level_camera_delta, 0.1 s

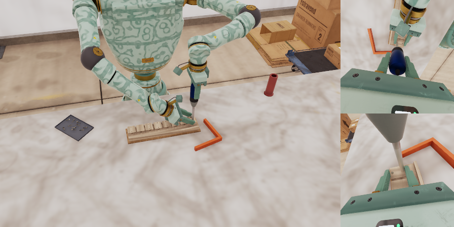R 92 919 939, 79 59 19, 23 0 -97, 40. L 103 760 926, -1 100 1, -23 -1 97, 37. Base. Camera 1711, 0 69 73, 100 0 0

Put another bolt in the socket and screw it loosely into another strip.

R500500500500500500461 L500489500500500500490 B500500500
